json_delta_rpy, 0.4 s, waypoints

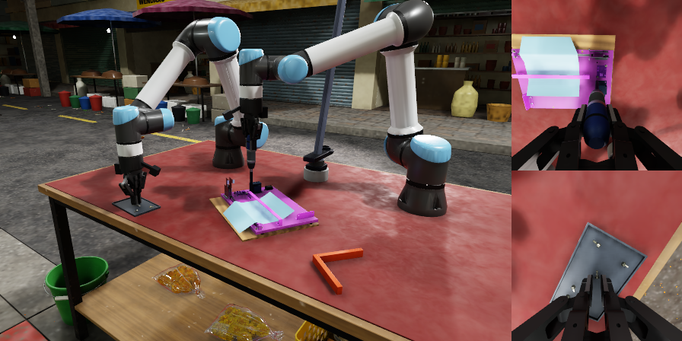R 616 -355 35, -1 1 -100, 92 38 0, 12. L 339 -82 206, 1 0 -100, -50 -87 -1, 29. Camera 1262 600 482, -77 -55 -31, -58 81 0

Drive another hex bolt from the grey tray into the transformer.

{"right": {"position": {"x": -2.5, "y": 9.0, "z": 14.8}, "rotation": {"roll": 6.8, "pitch": 2.7, "yaw": 0.1}, "grip": 0.18}, "left": {"position": {"x": 0.0, "y": 0.0, "z": -3.0}, "rotation": {"roll": 0.1, "pitch": 0.2, "yaw": 0.0}, "grip": 0.00}}
